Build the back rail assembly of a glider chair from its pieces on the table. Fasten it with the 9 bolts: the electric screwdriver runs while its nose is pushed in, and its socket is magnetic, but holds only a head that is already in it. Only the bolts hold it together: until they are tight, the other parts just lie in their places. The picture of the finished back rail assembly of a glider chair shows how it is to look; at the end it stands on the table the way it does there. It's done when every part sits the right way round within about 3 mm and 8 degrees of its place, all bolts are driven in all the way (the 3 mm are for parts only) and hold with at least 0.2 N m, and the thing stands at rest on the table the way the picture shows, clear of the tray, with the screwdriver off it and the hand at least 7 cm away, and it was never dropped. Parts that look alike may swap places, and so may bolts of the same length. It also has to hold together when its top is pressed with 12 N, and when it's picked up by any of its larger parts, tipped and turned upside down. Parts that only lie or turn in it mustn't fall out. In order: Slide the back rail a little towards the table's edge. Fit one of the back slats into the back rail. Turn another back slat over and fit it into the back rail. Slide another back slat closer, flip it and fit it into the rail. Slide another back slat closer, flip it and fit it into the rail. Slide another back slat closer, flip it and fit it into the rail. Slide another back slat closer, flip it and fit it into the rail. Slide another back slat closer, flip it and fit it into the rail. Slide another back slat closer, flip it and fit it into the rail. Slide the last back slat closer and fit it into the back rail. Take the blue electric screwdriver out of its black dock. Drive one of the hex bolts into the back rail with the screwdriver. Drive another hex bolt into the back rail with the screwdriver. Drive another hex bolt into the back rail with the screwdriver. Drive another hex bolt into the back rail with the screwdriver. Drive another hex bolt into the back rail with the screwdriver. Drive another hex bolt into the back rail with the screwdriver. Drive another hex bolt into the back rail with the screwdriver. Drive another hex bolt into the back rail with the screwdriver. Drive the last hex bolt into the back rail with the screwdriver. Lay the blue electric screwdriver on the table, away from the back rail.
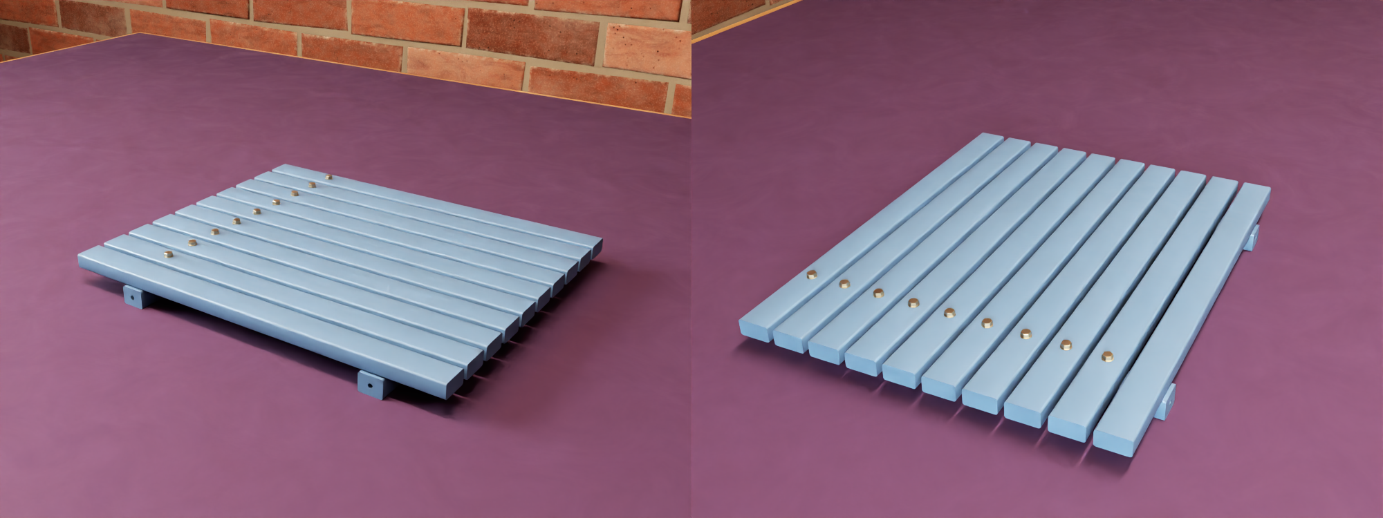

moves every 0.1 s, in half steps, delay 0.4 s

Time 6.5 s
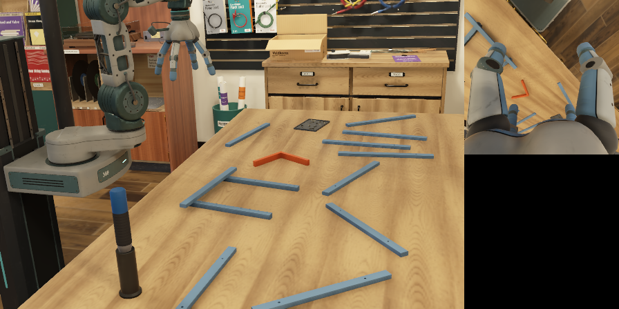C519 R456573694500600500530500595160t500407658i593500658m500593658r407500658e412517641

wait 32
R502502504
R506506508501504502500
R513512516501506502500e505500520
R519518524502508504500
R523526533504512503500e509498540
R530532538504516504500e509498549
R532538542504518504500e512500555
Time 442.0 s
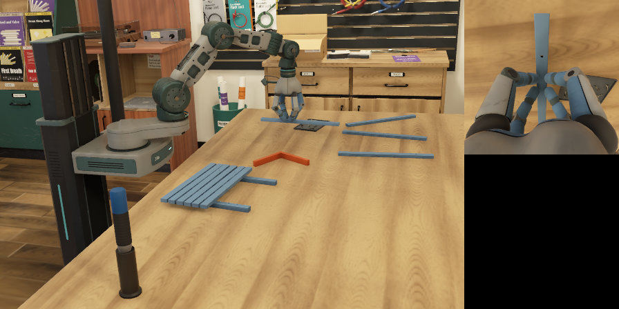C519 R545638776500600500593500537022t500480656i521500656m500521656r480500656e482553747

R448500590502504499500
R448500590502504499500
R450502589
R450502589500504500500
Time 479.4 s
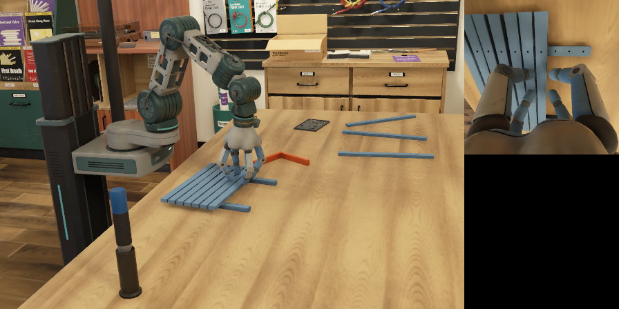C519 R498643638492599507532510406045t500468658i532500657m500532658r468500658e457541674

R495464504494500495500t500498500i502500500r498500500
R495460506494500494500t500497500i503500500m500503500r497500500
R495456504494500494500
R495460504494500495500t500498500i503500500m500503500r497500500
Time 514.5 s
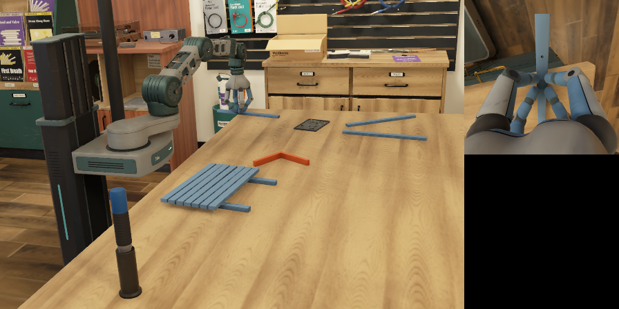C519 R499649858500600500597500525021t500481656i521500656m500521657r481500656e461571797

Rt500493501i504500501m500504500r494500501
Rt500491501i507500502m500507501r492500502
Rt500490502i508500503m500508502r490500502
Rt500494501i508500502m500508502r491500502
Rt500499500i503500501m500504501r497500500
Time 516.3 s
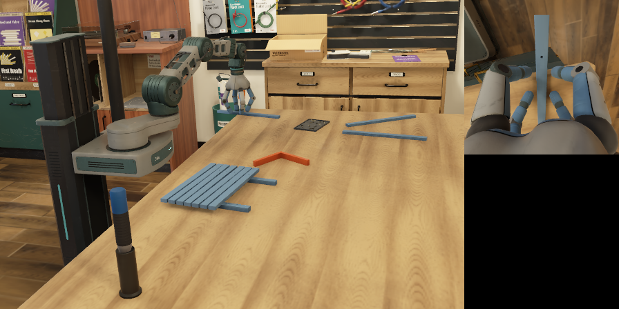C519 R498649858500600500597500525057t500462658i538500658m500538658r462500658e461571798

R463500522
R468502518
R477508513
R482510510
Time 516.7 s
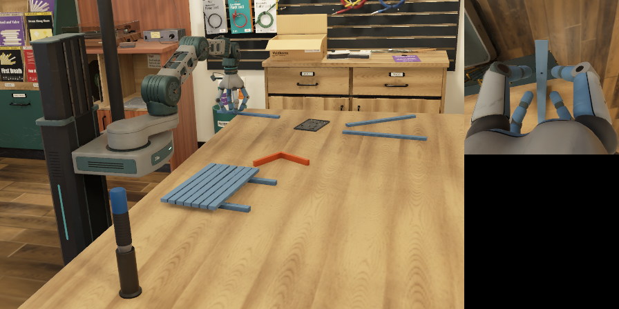C519 R491649863500600500597500525058t500461658i538500658m500538658r462500658e457571800

R486510509
R489508505
R492506502
R496504501
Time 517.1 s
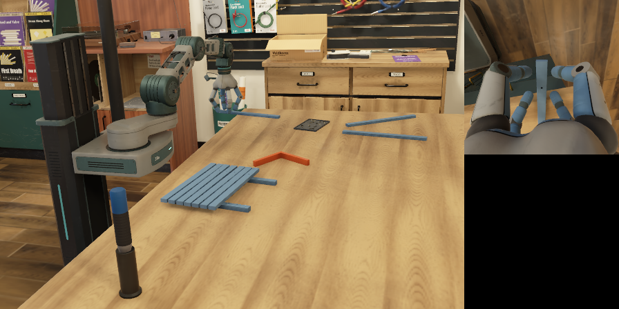C519 R484649866501600500597500525058t500461658i538500658m500538658r462500658e453571803

hold
hold
R500500500
hold
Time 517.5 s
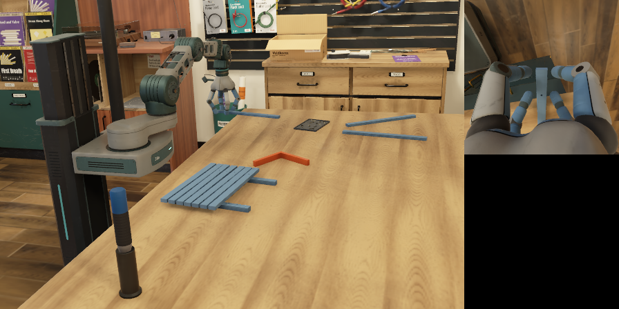C519 R482651868500600500597500525058t500461658i538500658m500538658r462500658e452572804

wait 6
Rt500505500i494500500m500495500r506500500
hold
Rt500505500i494500500m500495500
Rt500505500i494500500m500495500r506500500
Rt500505500i494500500m500495500r506500500
Rt500505500i494500500m500495500
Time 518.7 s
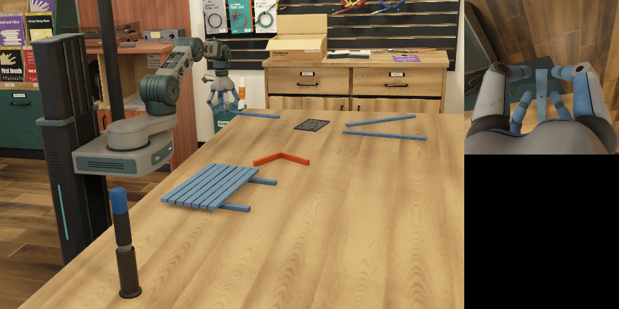C519 R481652868500600500597500525056t500462658i538500658m500538658r462500658e452572804

Rt500505500i494500500m500495500r506500500
Rt500505500i494500500m500495500r506500500
Rt500505500i499500500m500495500r501500500
Rt500501500i497500499m500499500r502500499
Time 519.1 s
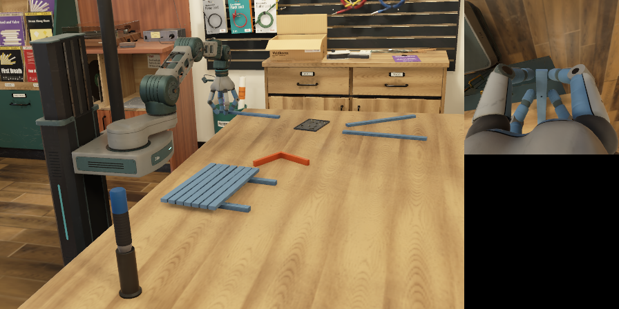C519 R481652868500600500597500525043t500469658i530500658m500531658r470500658e452572804

Rt500505498i490500496m500493497r509500496
Rt500508496i484500493m500487494r516500493
Rt500512494i480500490m500482491r519500491
Rt500511495i481500491m500483492r518500492
Rm500484493
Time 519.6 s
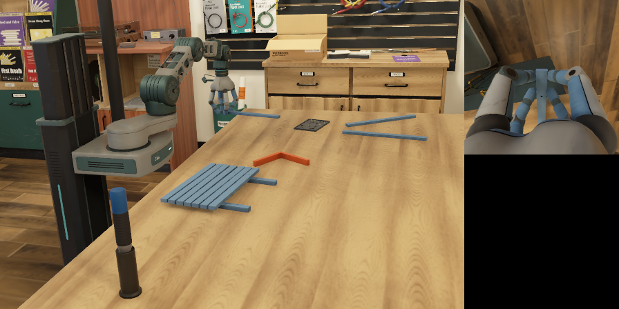C519 R481652868500600500597500525034t500474658i527500659m500527658r473500658e452572804

Ri482500492
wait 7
Re494496506
Re488492510
Re485490511
hold
R499494498504500499500e484484503
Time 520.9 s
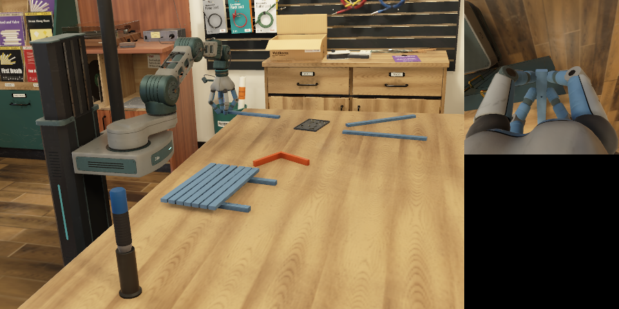C519 R481652868500600500597500525030t500476657i525500657m500525657r475500657e452572804

R499486498509500495500
R495482497514500491500
R496484495515500489500
R499488496521500487500t500509496
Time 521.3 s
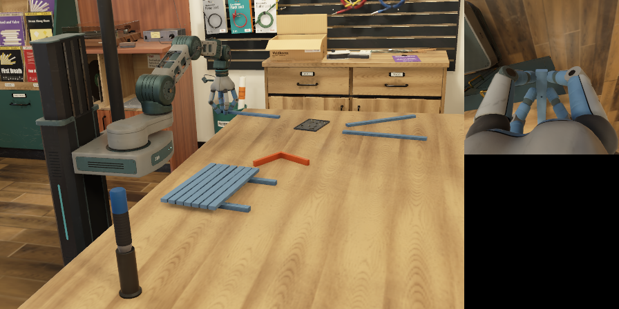C519 R481652868500600500597500525030t500476657i525500657m500525657r475500657e450570805

R497494497528500483500
R498498494537500478500
R498502492544500474500
R496504493553500469500
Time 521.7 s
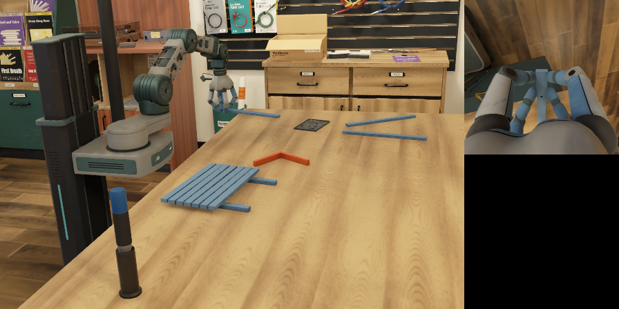C519 R481649868505599509597493525030t500476657i525500657m500525657r475500657e446562801

R496506493558500465500
R495506491561500462500
R496506493561502462500
R496508495562502464500
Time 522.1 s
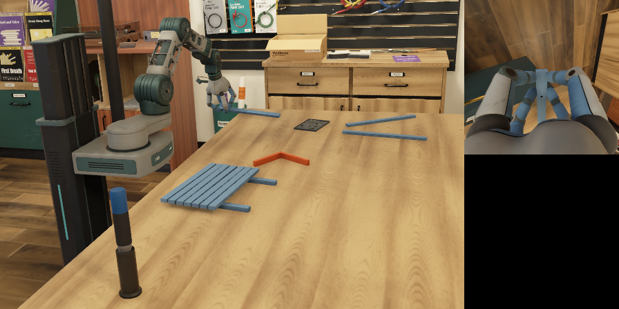C519 R481649868520592534594472520030t500476657i524500657m500525657r476500657e441550792

R497508497564500463500
R499508496563498461500
R494510500563498461500
R494512500563500461500
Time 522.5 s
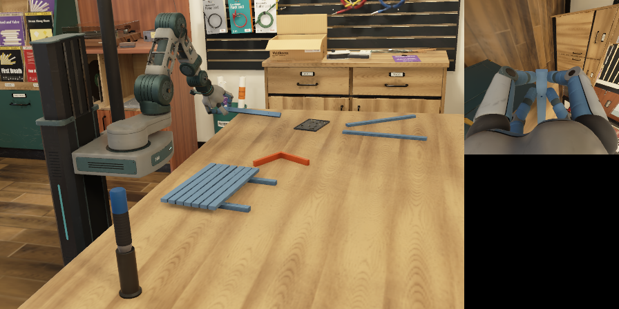C519 R481649867540562567583444501030t500476657i524500657m500524657r476500657e438547790

R499514496563502461500
R502512493556502466500
R501512496546500473500e499626503
R500510500537500478500e465608488
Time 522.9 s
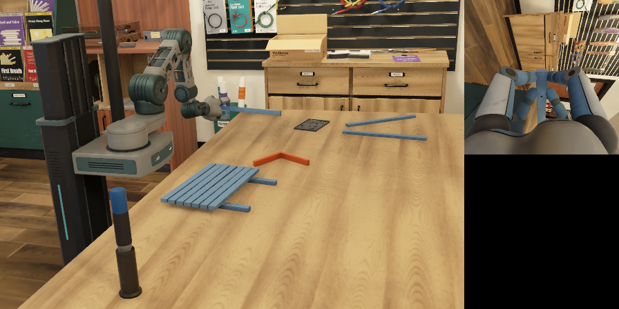C519 R481649868550515586567430473029t500476657i524500657m500524657r476500657e441568808

R498510501531500480500e446602475
R499508498532502482500e449600470
R501510497529502485500e464592472
R502512499521502487500
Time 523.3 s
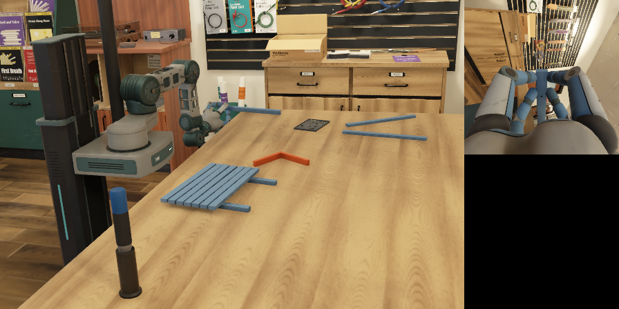C519 R481650867548469582550433445029t500476657i524500657m500524657r476500657e445598813

R502518499514502491500e488562481
R503514501511500495500
R500504500507500496500
R502506499503500497500
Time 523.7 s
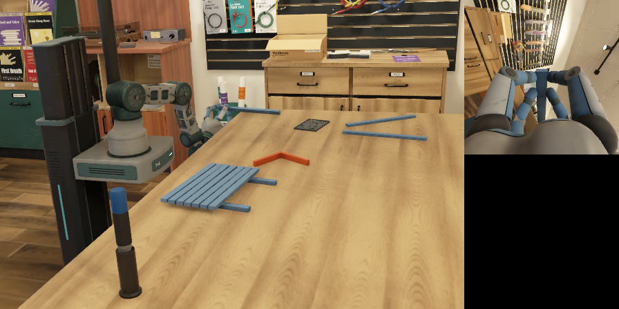C519 R481651867542445572542441431029t500476657i524500657m500524657r476500657e435618808

hold
hold
R500500500500500500500t500504499i491500497m500492497r508500497
Rt500501500i500500499m500500501r499500500
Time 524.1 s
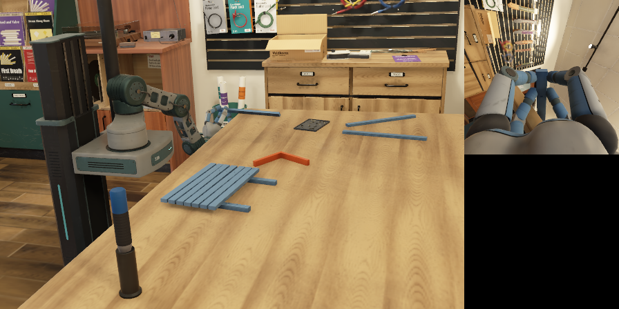C519 R481653867539437567539445426029t500476657i524500657m500524657r476500657e433628805

Rt500498500i502500500m500502500r498500500
Rt500496500i504500500m500504500r496500500
Rt500495500i504500500m500504500r496500500
Rm500503500
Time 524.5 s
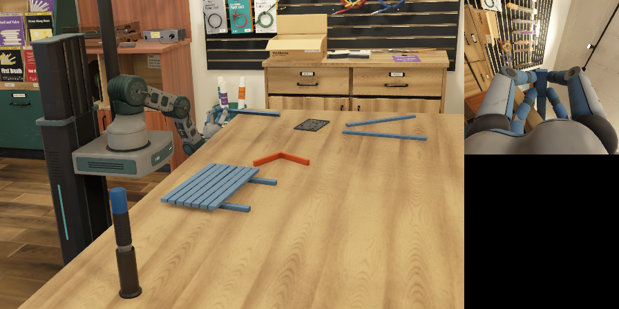C519 R481653867539436566538446425029t500476657i524500657m500524657r476500657e433629805

Rr498500500
Rt500500499
Rt500493500i509500500m500508500r492500500
Rt500492500m500509500r492500500
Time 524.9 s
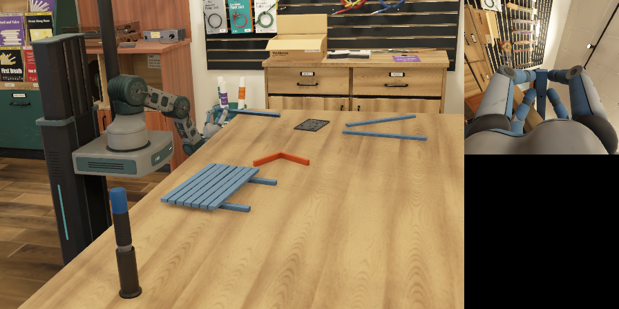C519 R481653867539436566538446425037t500472657i528500658m500528657r472500657e433629805

Rt500493501
Rr496500500
hold
Rt500499500
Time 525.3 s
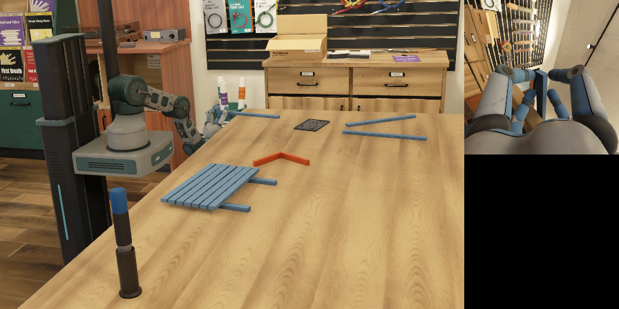C519 R481653867539436566538446425042t500469657i531500658m500530657r469500658e433629805

Rt500493500i506500500m500507500r494500500
Rr494500500
Rt500495500
Rm500502500
hold
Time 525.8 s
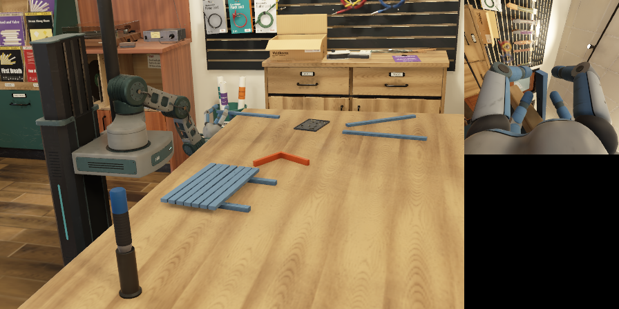C519 R481653867539436566538446425057t500462657i539500658m500538657r461500658e433629805

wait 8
R499500498493500504500
R498502494484500509500t500499500i501500500m500501500r499500500
R495500491475500514500
R493500490468500518500t500498500i502500500m500502500r498500500
